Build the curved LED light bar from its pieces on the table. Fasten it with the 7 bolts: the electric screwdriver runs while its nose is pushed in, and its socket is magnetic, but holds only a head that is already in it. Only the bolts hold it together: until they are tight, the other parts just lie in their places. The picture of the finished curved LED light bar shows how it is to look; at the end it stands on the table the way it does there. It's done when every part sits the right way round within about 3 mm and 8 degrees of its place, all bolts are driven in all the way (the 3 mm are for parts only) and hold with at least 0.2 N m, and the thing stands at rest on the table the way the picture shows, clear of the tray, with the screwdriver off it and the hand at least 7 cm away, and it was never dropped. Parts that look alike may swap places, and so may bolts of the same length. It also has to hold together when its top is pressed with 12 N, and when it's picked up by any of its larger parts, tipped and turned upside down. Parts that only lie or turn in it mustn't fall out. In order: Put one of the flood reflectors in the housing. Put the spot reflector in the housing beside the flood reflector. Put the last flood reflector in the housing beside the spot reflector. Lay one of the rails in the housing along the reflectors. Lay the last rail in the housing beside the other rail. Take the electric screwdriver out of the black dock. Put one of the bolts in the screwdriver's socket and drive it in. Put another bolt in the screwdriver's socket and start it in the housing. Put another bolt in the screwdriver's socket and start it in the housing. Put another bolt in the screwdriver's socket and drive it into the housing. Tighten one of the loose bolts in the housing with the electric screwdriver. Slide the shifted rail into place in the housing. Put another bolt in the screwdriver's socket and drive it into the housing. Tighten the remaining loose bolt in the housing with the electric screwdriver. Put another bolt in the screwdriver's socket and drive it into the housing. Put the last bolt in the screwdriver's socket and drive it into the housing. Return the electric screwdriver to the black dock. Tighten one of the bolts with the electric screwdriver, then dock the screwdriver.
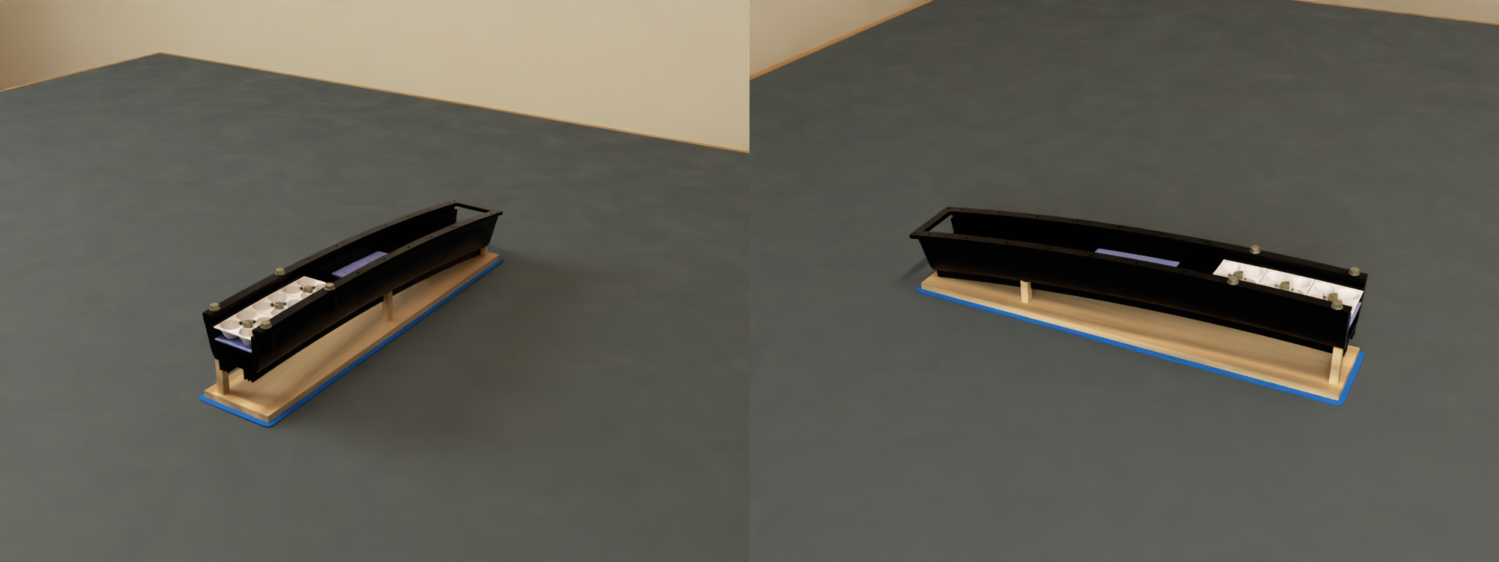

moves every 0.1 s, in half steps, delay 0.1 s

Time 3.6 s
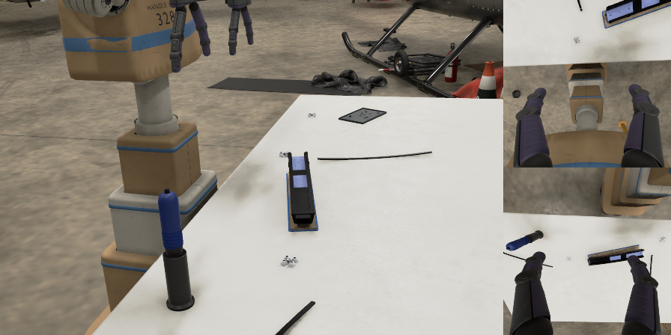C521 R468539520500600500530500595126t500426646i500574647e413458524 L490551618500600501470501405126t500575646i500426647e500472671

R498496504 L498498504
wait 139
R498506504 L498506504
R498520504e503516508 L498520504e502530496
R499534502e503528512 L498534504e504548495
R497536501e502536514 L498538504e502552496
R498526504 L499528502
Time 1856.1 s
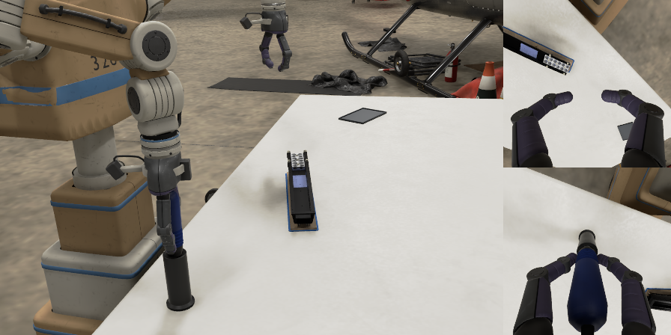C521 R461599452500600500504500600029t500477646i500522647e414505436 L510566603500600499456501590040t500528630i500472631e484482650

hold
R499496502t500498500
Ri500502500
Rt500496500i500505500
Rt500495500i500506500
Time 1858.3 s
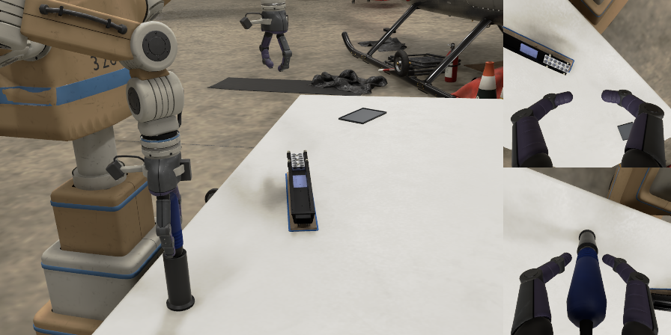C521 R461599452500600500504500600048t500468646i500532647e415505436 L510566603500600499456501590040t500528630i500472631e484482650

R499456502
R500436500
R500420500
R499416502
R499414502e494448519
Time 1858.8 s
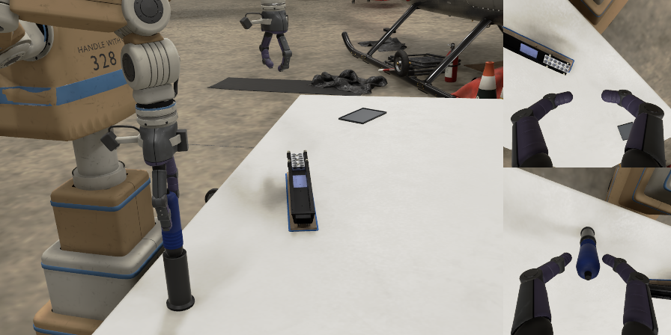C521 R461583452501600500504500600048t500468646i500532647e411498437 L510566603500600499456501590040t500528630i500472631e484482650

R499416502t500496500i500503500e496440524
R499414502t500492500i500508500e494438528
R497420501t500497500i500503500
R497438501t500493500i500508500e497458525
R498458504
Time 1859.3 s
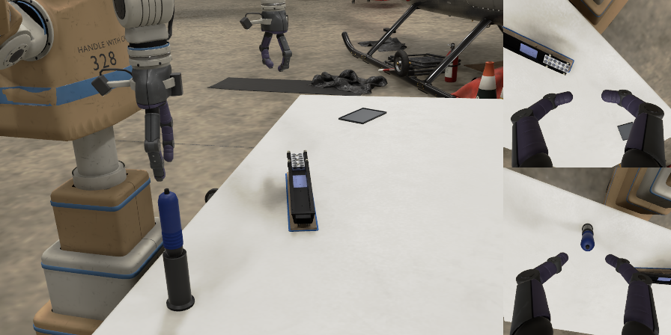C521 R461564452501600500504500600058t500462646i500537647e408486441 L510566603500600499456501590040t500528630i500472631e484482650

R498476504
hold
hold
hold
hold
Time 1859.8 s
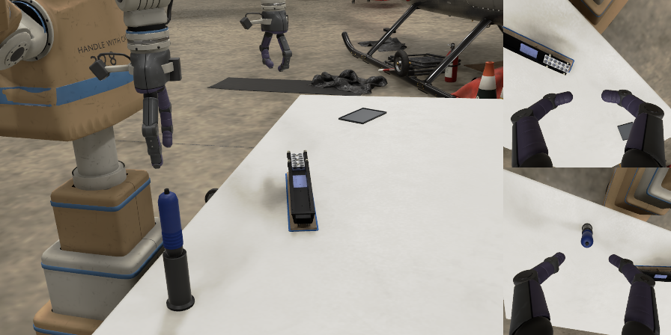C521 R461560452500600500504500600069t500457646i500542647e408482444 L510566603500600499456501590040t500528630i500472631e484482650

hold
hold
hold
hold
hold
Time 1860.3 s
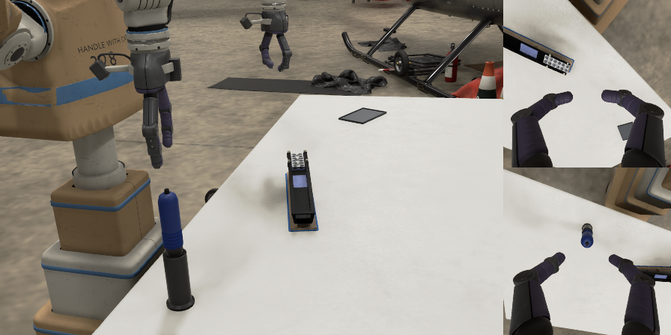C521 R461560452500600500504500600069t500457646i500542647e408482444 L510566603500600499456501590040t500528630i500472631e484482650

done
